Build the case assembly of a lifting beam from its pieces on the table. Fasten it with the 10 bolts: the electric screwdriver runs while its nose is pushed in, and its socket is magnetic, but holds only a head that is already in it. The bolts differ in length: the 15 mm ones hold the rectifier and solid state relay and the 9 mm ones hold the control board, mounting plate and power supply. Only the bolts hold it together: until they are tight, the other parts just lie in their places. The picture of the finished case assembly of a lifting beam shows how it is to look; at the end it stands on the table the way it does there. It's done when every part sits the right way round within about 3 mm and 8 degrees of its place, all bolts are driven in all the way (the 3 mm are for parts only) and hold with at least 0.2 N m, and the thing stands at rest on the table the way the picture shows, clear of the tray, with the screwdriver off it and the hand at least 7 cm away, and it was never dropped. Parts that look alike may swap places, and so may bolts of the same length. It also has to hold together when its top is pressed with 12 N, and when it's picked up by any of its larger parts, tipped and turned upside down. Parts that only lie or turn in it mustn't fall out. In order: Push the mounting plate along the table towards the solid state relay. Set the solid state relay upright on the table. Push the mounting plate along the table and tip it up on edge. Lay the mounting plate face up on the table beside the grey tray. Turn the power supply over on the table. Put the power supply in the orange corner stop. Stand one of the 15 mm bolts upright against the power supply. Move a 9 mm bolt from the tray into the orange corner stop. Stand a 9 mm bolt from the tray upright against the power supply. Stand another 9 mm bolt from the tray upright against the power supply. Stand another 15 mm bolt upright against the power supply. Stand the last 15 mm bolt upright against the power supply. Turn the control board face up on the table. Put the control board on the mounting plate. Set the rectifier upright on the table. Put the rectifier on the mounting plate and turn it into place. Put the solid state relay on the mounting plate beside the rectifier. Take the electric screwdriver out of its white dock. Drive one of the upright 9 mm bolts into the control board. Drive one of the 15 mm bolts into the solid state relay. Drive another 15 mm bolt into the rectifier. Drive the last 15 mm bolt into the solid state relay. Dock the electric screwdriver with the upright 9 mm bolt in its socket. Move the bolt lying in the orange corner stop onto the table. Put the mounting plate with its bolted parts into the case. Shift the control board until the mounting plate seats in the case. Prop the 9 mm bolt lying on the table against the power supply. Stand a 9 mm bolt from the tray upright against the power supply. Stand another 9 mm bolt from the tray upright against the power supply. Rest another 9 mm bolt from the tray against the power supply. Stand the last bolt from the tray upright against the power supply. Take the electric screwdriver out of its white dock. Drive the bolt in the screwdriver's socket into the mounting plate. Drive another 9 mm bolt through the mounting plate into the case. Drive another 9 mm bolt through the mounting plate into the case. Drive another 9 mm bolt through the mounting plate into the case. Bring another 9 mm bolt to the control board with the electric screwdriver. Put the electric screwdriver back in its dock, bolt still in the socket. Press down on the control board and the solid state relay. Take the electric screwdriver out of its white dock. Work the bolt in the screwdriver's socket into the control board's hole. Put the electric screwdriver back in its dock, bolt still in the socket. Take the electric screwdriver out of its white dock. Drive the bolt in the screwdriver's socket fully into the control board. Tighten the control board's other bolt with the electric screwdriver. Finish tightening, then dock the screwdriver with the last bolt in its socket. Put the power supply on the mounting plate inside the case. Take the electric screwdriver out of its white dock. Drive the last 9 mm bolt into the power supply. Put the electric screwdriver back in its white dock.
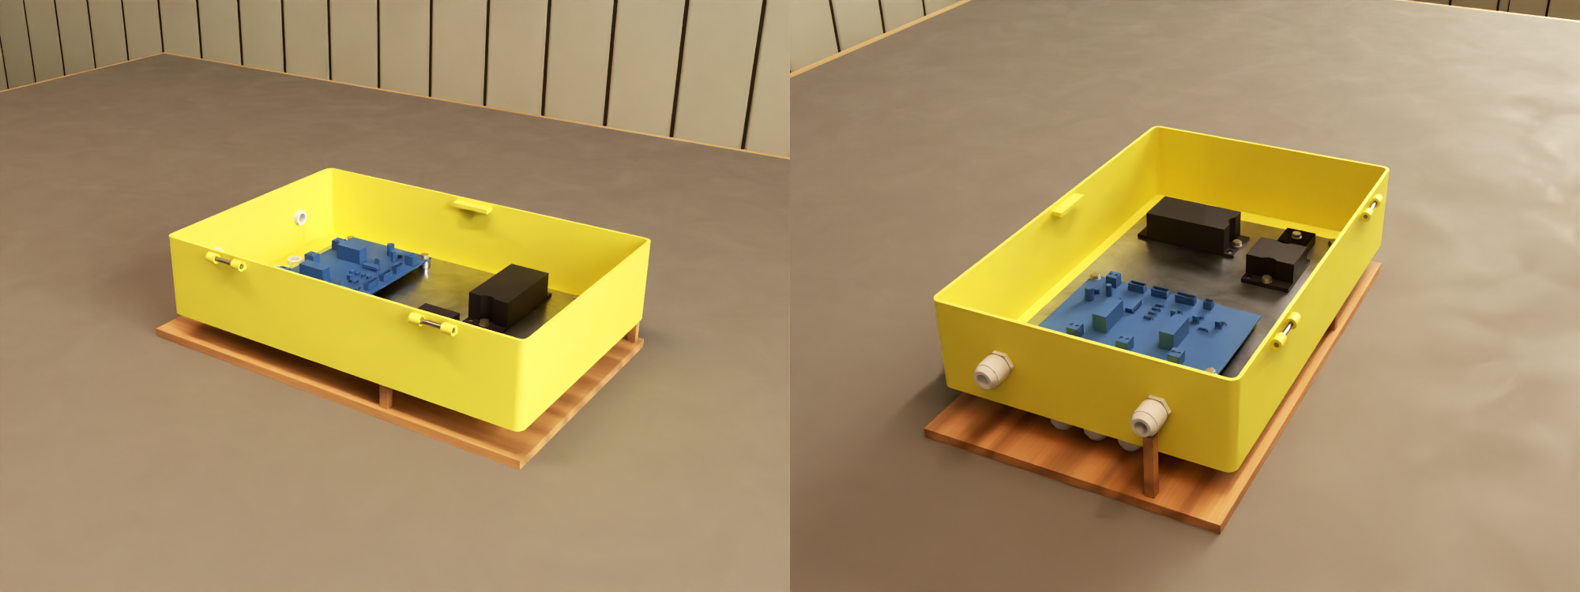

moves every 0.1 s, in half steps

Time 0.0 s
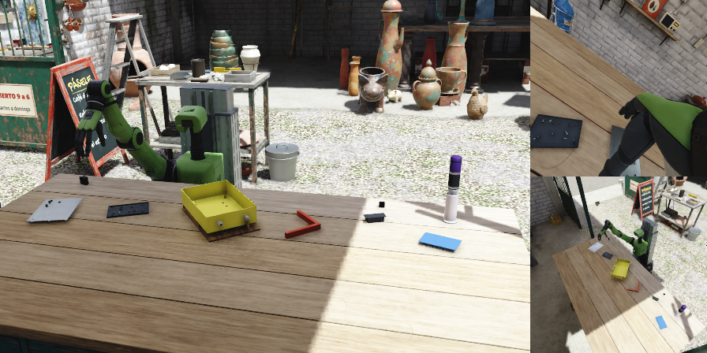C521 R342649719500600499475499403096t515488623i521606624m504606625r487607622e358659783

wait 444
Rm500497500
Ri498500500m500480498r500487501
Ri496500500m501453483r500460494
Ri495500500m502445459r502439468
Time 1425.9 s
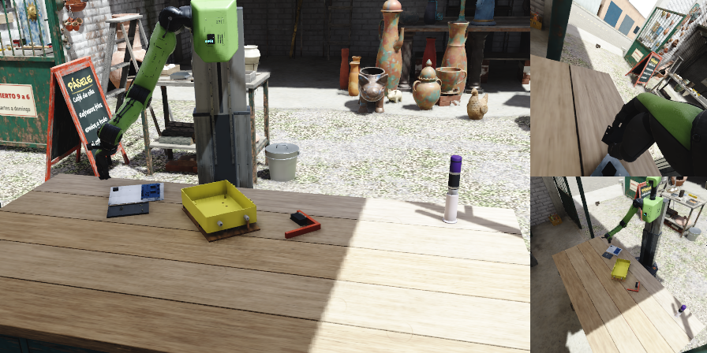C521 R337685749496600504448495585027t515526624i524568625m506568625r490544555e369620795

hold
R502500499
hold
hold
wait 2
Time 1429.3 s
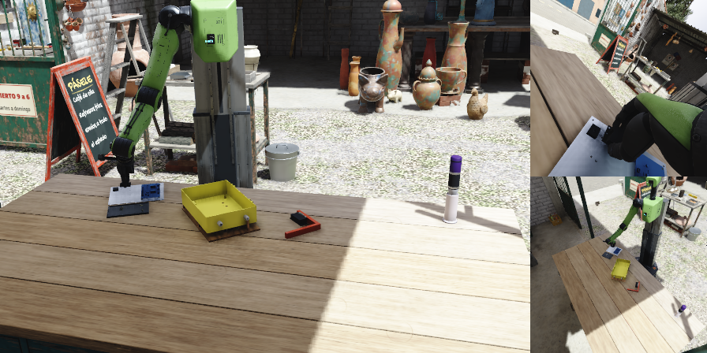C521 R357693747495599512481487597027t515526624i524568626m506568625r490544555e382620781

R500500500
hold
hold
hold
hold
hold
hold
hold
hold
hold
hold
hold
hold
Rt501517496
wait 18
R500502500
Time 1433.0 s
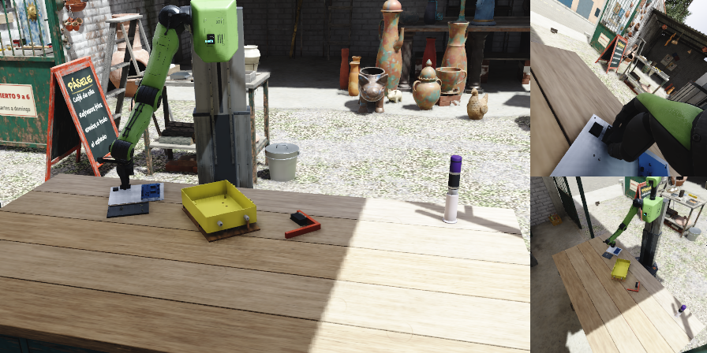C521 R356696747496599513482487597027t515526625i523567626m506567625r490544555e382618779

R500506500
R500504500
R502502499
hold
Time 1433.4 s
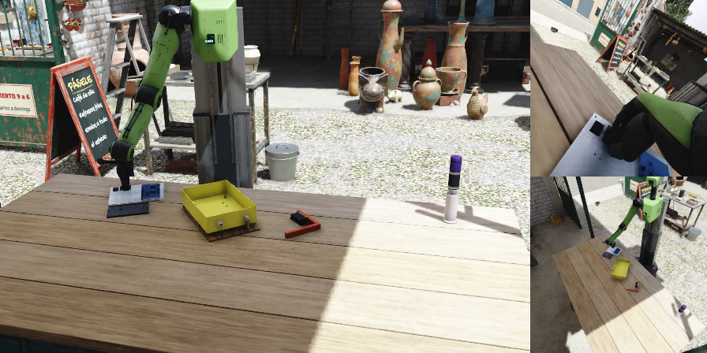C521 R357696747496599512482487597027t515526625i523567626m506567625r490544555e382618778

hold
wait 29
R500502500
R498506501
R500506500500500500500
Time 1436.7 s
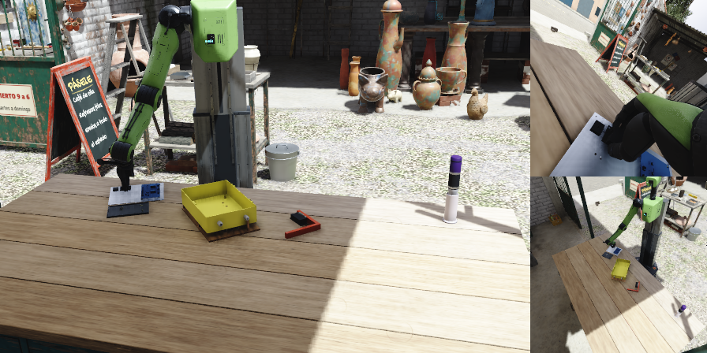C521 R356697747496599512482487597027t515526625i523567626m506567625r490544555e382617778

R500506500
hold
hold
R500502500500500500500
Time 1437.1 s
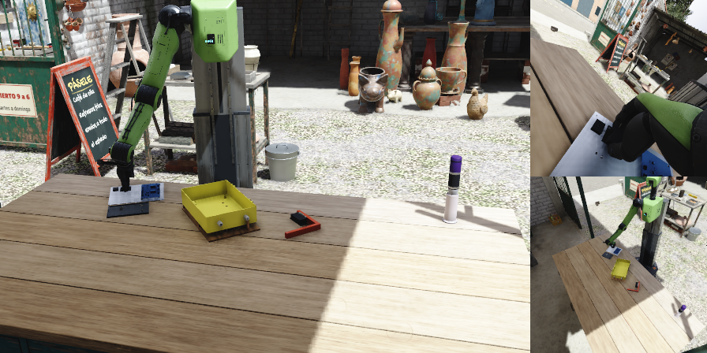C521 R356698747497599512482487598027t515526625i523568626m506567625r490544555e382617777

hold
Ri500491497
hold
Rt501512497i499493498m499494498
Rt500504499i499498500m500498499
Rt500499500i499501500m500501500
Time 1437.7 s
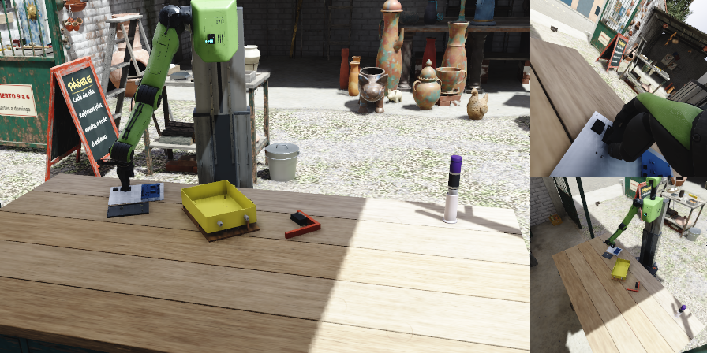C521 R356698747497599512482488598028t515525624i524569626m506569625r490544555e382617777

Rt500498500i500502500m500502500
Rt500496500i500503500m500503500
Rt500495500i500504500m500504500
Rt500493500i500505500m500505500r500498504
Rt500493500i500503500m500503500r500497506
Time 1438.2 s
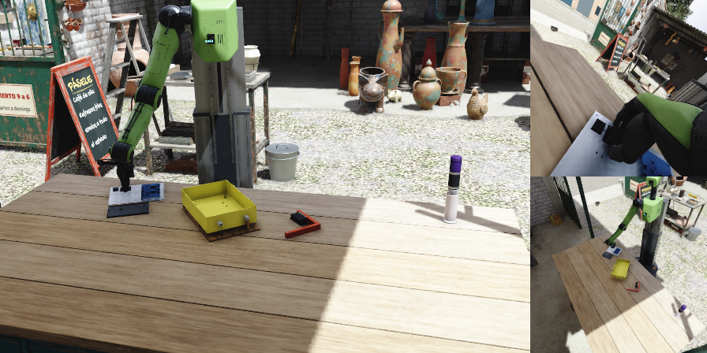C521 R356698747497599512482488598037t515522624i524574626m506573626r490543556e382617777

Rt500494500r500498507
Rr500499506
hold
Rr500500503
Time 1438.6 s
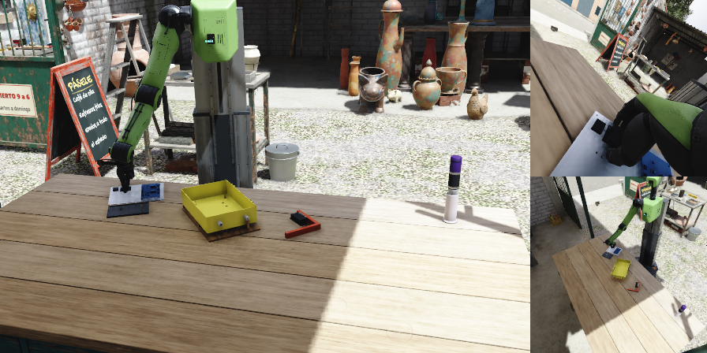C521 R356698747497599512482488598042t515518624i524575626m506575626r490540565e382617777

Rt500498501
Rr500500501
Rt500499501
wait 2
R501498502
R501496502
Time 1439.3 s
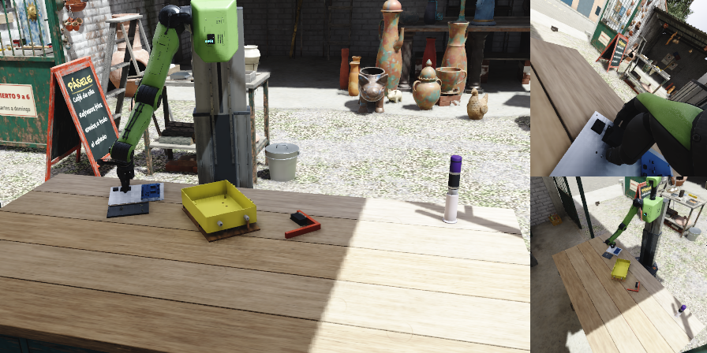C521 R357697747496599512482488598043t515517625i524575626m506575626r490541566e382617777

R499492503501500502500t499500500
R498486501501500502500t500501500
R500480500
R500476500503500501500
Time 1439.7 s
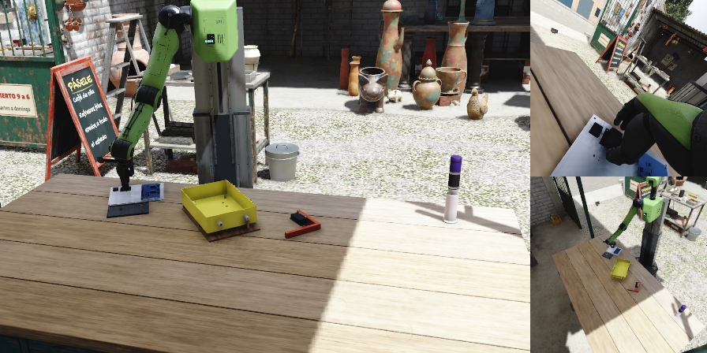C521 R356694747495599513482487597042t515518625i524575626m506575626r490541566e382618779

R499476498509502496500
R496474495520504486500
R497480495520504486500
R499490498
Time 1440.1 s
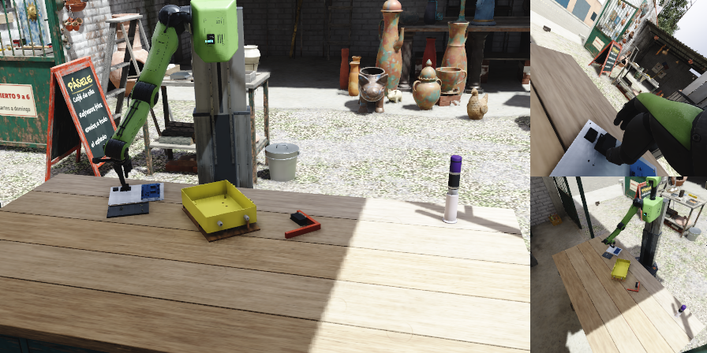C521 R356690747503597523483477596042t515518625i524575626m506575626r490541566e381613771

hold
hold
hold
R500500500500500500500
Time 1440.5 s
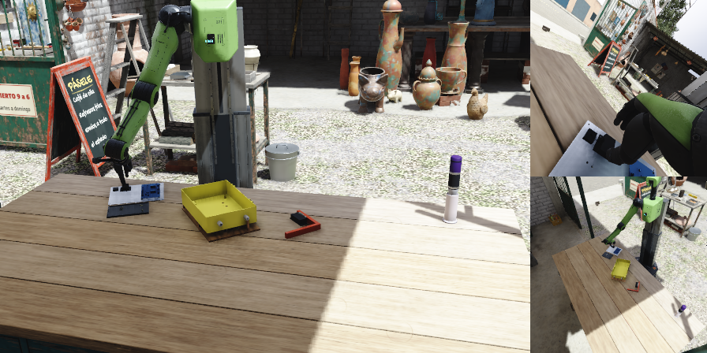C521 R356690747503597523483477596042t515518625i524575626m506575626r490541566e381612771

hold
hold
hold
hold
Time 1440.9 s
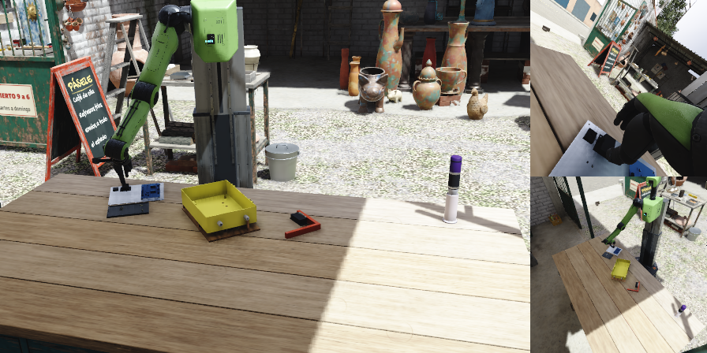C521 R356690747503597524483477596042t515518625i524575626m506575626r490541566e381612771

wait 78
Ri500502501
Rt500494501i500509502m500505501r500499505
Rt500483501i499520501m500515501r499501525
Rt500475499i498522499m499524501r498527550
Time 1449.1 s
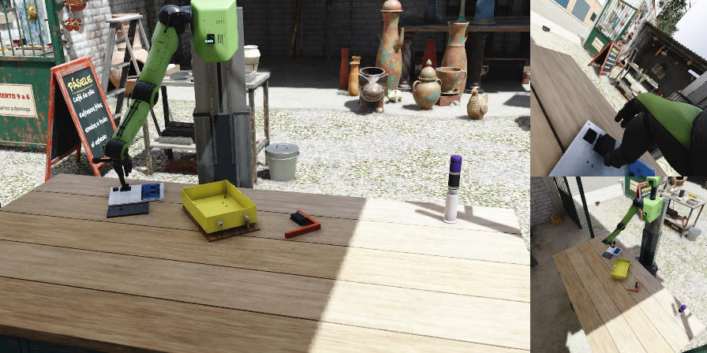C521 R356690747503597524483477596066t515507626i523590628m506585627r490539583e381612771

Rt500477497i497520497m498525499r497554549
Ri498512497m498517498r498563527
Rr500536506
Rr500517498
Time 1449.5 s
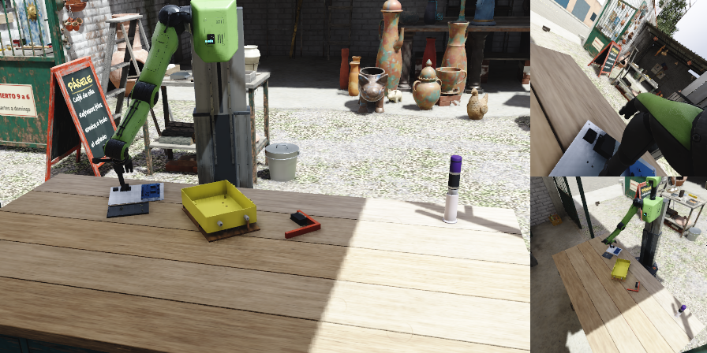C521 R356690747503597524483477596096t515488623i521606624m504606625r488601623e381612771

Rr500507499
hold
hold
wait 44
R501496497502502499500
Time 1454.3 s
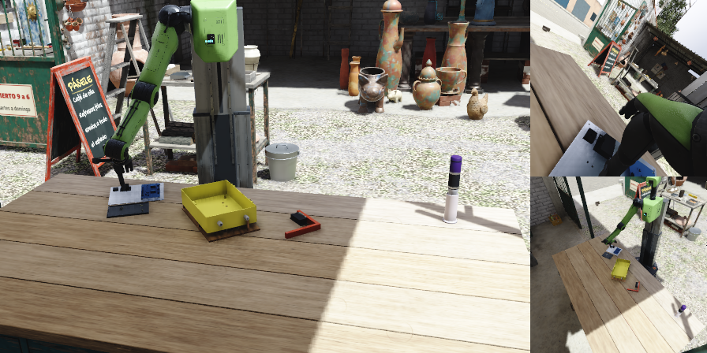C521 R356690747503597524483477596096t515488623i521606624m504606625r487607622e381612771

R501492497504504500500
R497486495504506500500
R493482490504506498500
R483486482497498493500
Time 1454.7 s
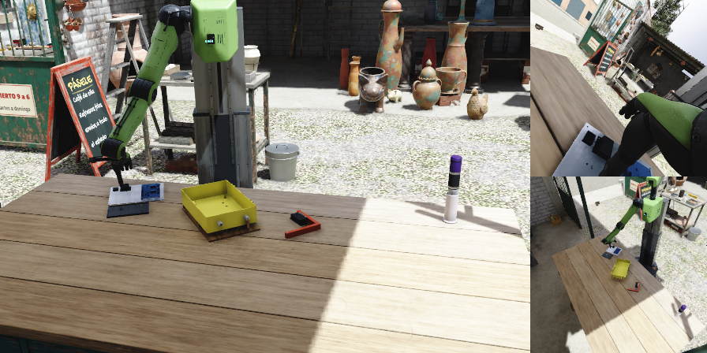C521 R355687746505596526486475596096t515488623i521606624m504606625r487607622e380609767

R471494472488486488500
R464502466480478485500
R464502462479472483500
R466500461480470485500
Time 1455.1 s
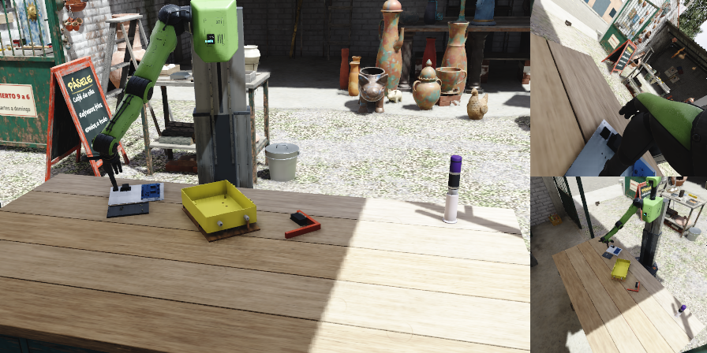C521 R349687738512598515468490594096t515488623i521606624m504606625r487607622e377606766

R466500461481470487500
R469500462481468487500
R470498461481466489500
R473496462482466491500
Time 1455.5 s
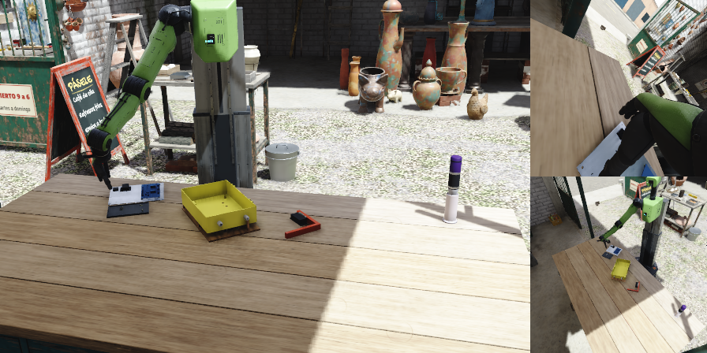C521 R343687730519598505447506584096t515488623i521606624m504606625r487607622e374606767

R474494464483466492500
R477494465485466492500
R477494466486464493500
R479492466487464495500
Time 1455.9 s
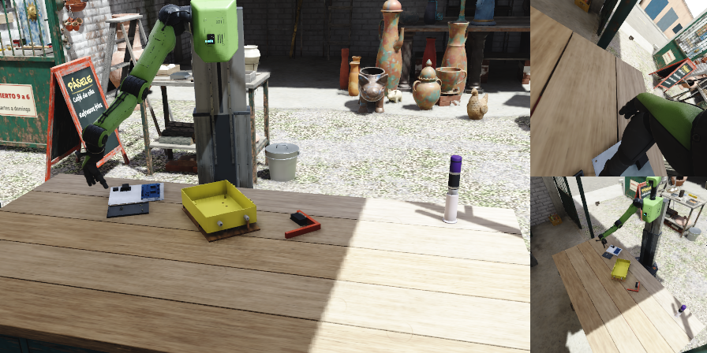C521 R338685722523597501428517567096t515488623i521606624m504606625r487607622e372606769

R481494469487464495500
R485492467489464496500
R485490469490462498500
R486490471491462500500
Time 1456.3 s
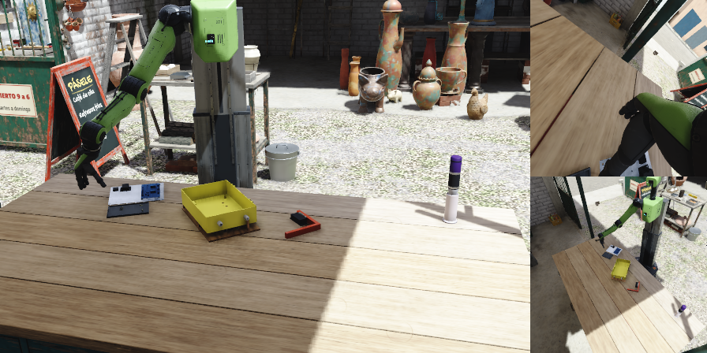C521 R335683716526597500413523544096t515488623i521606624m504606625r487607622e370607771

R488490470489462501500
R490490469491462500500
R492490473492462502500
R492488473493462503500
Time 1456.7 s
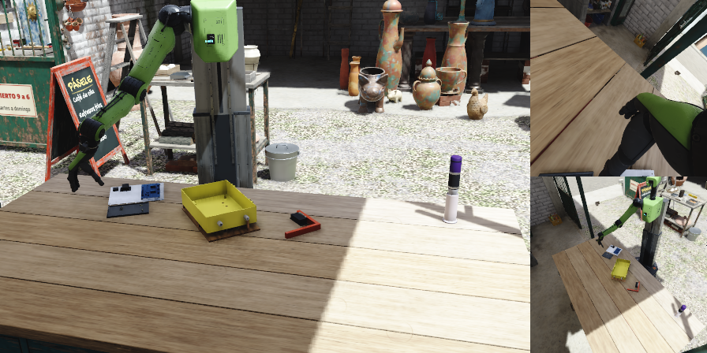C521 R333681710525597501405524517096t515488623i521606624m504606625r487607622e369608773

R493488475493462503500
R494488474494462505500
R496488478494462507500
R497488479494462507500
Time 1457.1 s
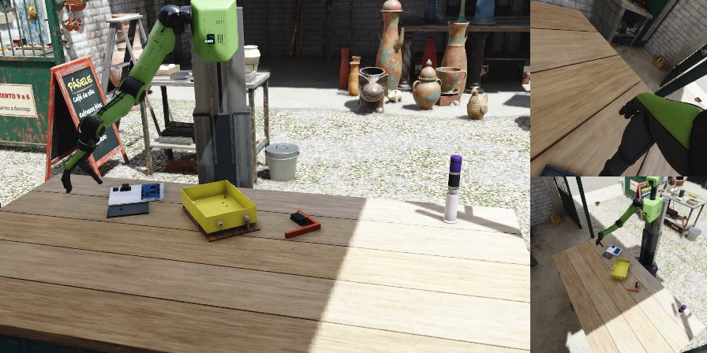C521 R332679705521598503403521493096t515488623i521606624m504606625r487607622e368609776

R497488479495464509500
R499488478497464508500
R499488478498462510500
R501486479496462511500
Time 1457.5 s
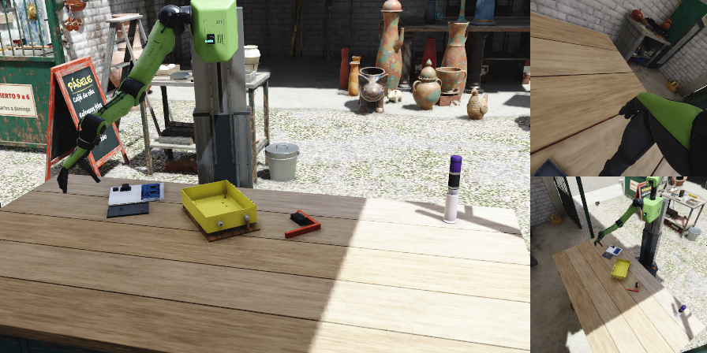C521 R331676701513599506408514463096t515488623i521606624m504606625r487607622e367611778

R502486481496464511500
R502486481497464512500
R502486481498464514500
R503484483498464514500
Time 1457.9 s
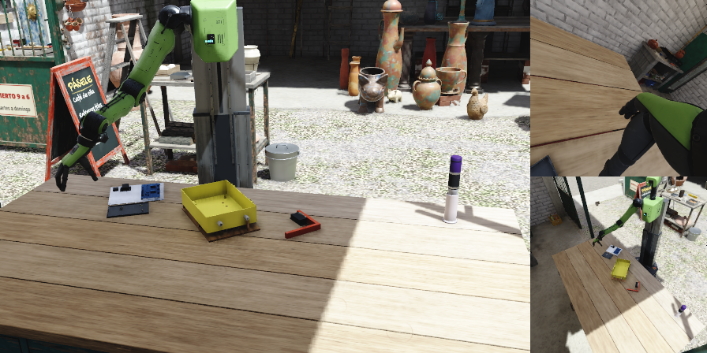C521 R331673697502600506420505440096t515488623i521606624m504606625r487607622e366612781

R503484483498466514500
R504484485499466516500
R504484485497464517500
R504484485498466519500
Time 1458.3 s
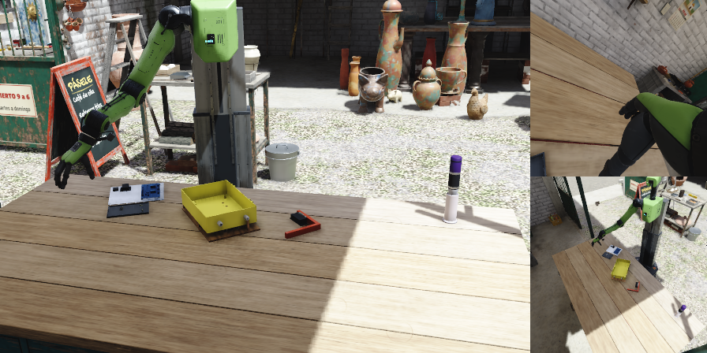C521 R331670694489599503438495422096t515488623i521606624m504606625r487607622e366613783

R504484485498466519500
R507482486498466519500
R507484488499466521500
R506482488499468521500
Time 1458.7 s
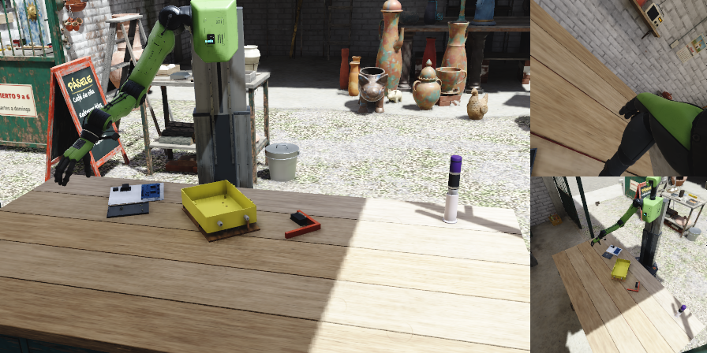C521 R331666691474597498459487410096t515488623i521606624m504606625r487607622e365615787

R506480488499468521500
R506480488498468523500
R506482490498470523500
R506480490498470523500
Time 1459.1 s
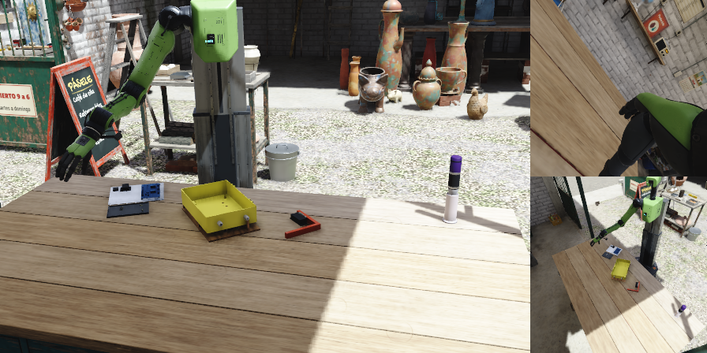C521 R332662688460591489483481403096t515488623i521606624m504606625r487607622e364616790

R506480490499470525500
R506484493498478519500
hold
hold
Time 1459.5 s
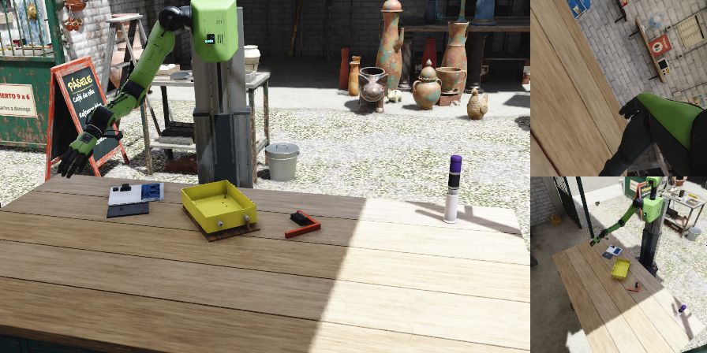C521 R332659687452586482497478402096t515488623i521606624m504606625r487607622e364616792

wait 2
R500500500500500500500
R503492496500492509500
R506482493498480519500
R507476492497474526500
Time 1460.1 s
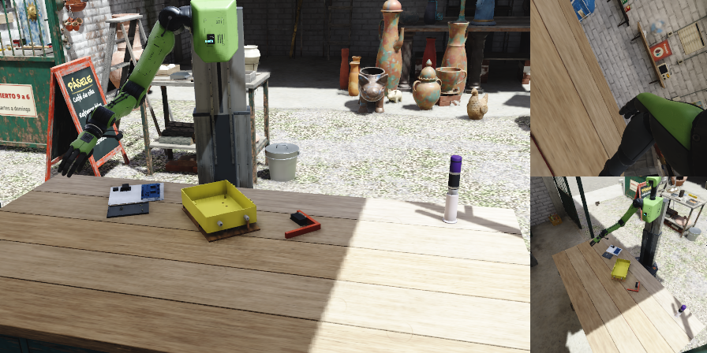C521 R333657686449583479505478403096t515488623i521606624m504606625r487607622e363617793

R507474492498472528500
R506474493497474530500
R506474493497474530500
R506472493497476530500
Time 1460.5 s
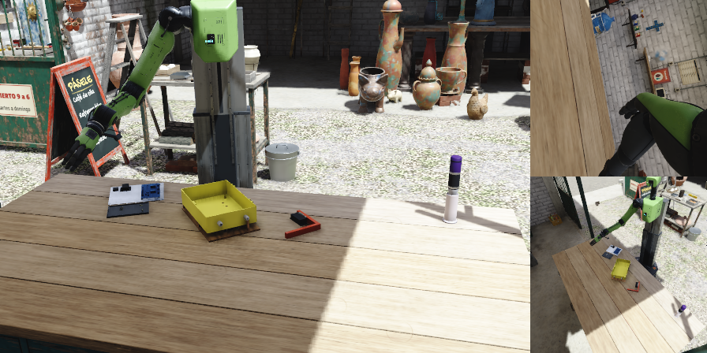C521 R333652684438570466528479406096t515488623i521606624m504606625r487607622e362617796

R507470492495476531500
R508472494495476531500
R506472495495478531500
R506470495495478531500
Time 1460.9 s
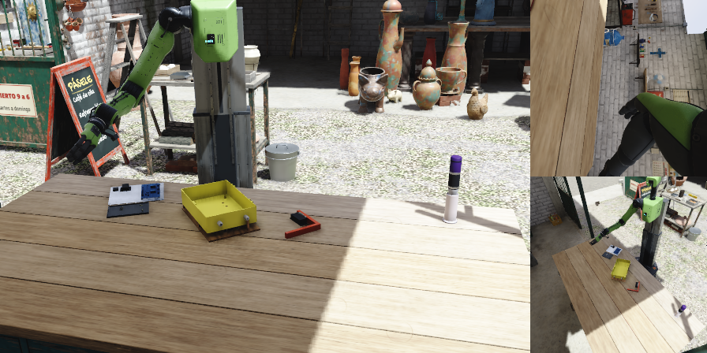C521 R334645682431554452547484413096t515488623i521606624m504606625r487607622e361617798

R506470495493480532500
R507468497493480532500
R505466497493480532500
R505466497493482532500
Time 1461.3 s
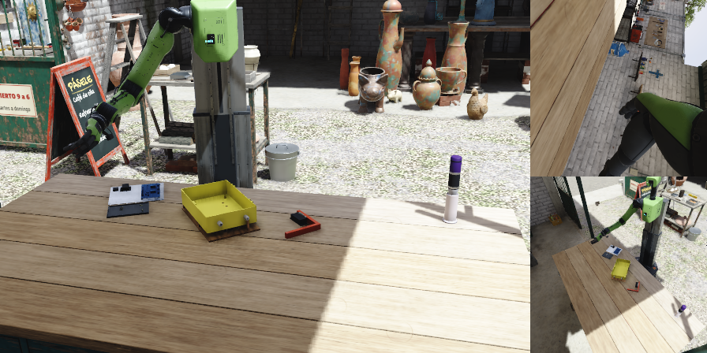C521 R335638681428535440562493422096t515488623i521606624m504606625r487607622e359617801

R507468497493484532500
R506472499494486529500
R506474499492488526500
R504478500494490520500
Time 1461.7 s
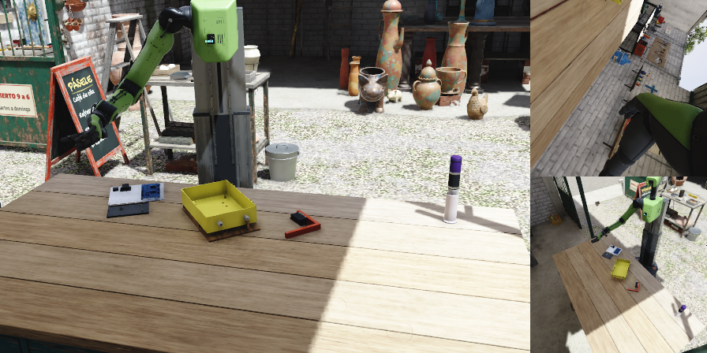C521 R337631680430516431570503429096t515488623i521606624m504606625r487607622e357616803

R502484499494492516500
R502492499498496510500
hold
R502498499
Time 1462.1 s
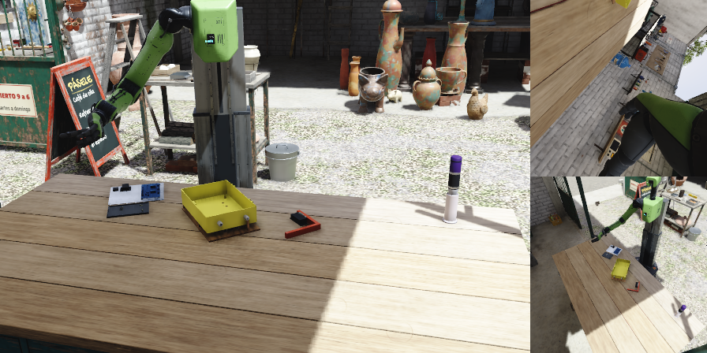C521 R337628680431509428572507431096t515488623i521606624m504606625r487607622e356616804

hold
hold
hold
R502500499 B500500503
R511500495498498501500 B500500510
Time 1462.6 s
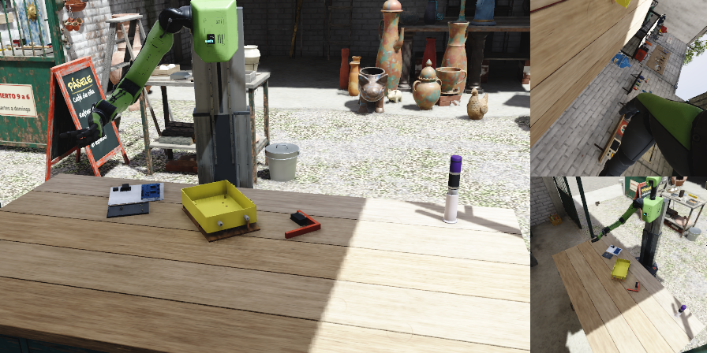C521 R337628680431510428572507431096t515488623i521606624m504606625r487607622e356616804

R525502488 B500500519
R540502481498498501500 B500500528
R547502478496498502500 B500500536
R549500477 B500500543
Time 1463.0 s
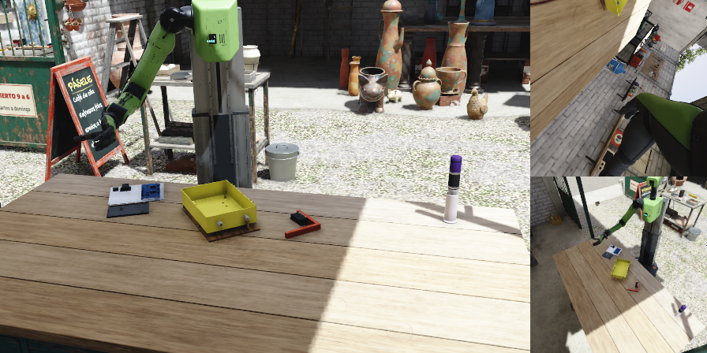C521 R356628670438508422578506438096t515488623i521606624m504606625r487607622e365619795

R548500480498498501500 B500500550
R548500484498498501500 B500500557
R547502487 B500500564
R546502489497498499500 B500500570
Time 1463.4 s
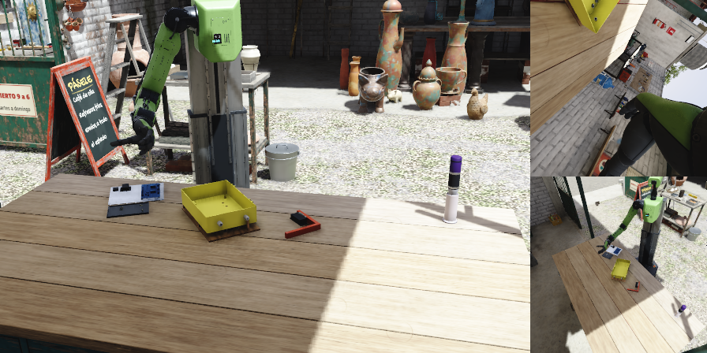C521 R395629655452506412588506452096t515488623i521606624m504606625r487607622e382622780

R543500493 B500500574
R539500497500498500500 B500500579
R532500498 B500500582
R529500500498498501500 B500500585
